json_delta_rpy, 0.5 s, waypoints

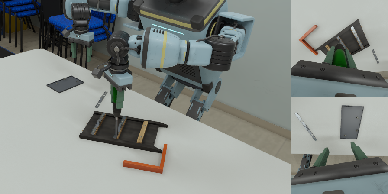R 395 -304 902, -1 0 -100, 27 -96 0, 70. L 592 108 923, 0 0 -100, -33 -94 0, 31. Base. Camera 1243 707 1461, -70 -51 -50, -63 77 8

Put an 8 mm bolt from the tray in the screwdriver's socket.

{"left": {"position": {"x": 0.2, "y": -0.1, "z": -3.0}, "rotation": {"roll": 0.2, "pitch": 0.2, "yaw": 0.0}, "grip": 0.00}}
